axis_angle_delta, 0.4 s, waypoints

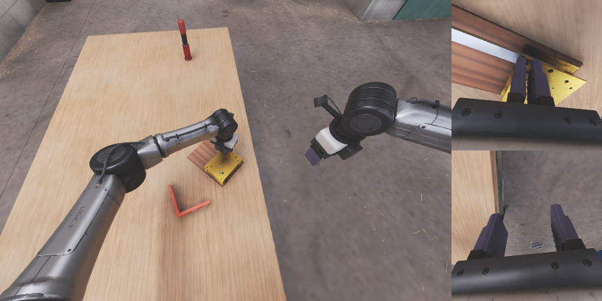R 452 -251 283, 0 0 -100, 46 -89 0, 60. L 583 20 54, 0 0 -100, -40 -91 0, 7. Base. Head 2 62. Camera 225 2 706, 47 2 -88, 3 -100 0

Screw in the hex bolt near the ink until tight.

right position: -0.1 0.1 -0.1; rotation: 0.63 0.74 -0.23 0.2
left position: -0.4 0.2 -0.2; rotation: 0.42 0.89 -0.18 0.3; gripper: 2.2
base: 0.0 0.0 0.0
head: -0.1 -0.1
